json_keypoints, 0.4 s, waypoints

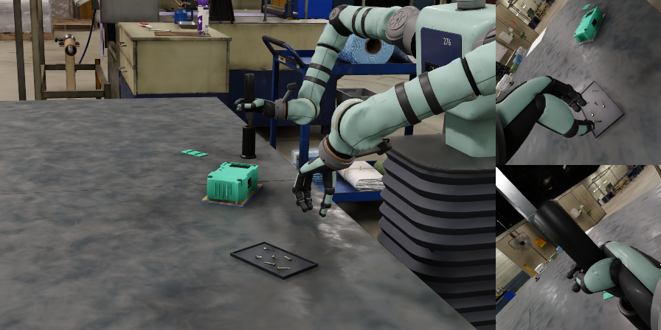R 451 -515 158, 90 43 0, 43 -90 -1, 0, tips 13 47 98, 20 41 103, 4 29 99. L 490 296 132, 0 0 -100, -50 87 0, 24, tips 12 -21 105, 20 -58 105, 5 -58 105. Base. Camera 919 1482 566, -24 -93 -27, -97 24 3
{"right": {"points": [342.4, -566.8, 157.9, 446.3, -505.9, 158.3, 454.9, -523.9, 158.2], "thumb": [13.3, 46.5, 97.8], "index": [20.1, 41.2, 103.5], "middle": [3.7, 29.2, 99.0]}, "left": {"points": [490.4, 296.5, 251.9, 478.8, 315.6, 132.0, 500.9, 277.0, 131.9], "thumb": [12.2, -20.7, 104.8], "index": [19.6, -58.0, 105.5], "middle": [5.4, -57.6, 105.4]}, "base": [0.0, 0.0, 0.000]}

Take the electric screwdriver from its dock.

{"right": {"points": [342.3, -566.8, 221.9, 446.0, -505.6, 222.1, 454.7, -523.6, 222.1], "thumb": [18.0, 66.9, 83.0], "index": [15.1, 26.6, 95.5], "middle": [1.9, 21.9, 93.1]}, "left": {"points": [490.3, 296.7, 251.8, 478.6, 316.0, 131.9, 500.8, 277.1, 131.8], "thumb": [12.3, -20.5, 104.9], "index": [19.6, -58.1, 105.4], "middle": [5.4, -58.1, 105.4]}, "base": [0.0, 0.1, 0.000]}
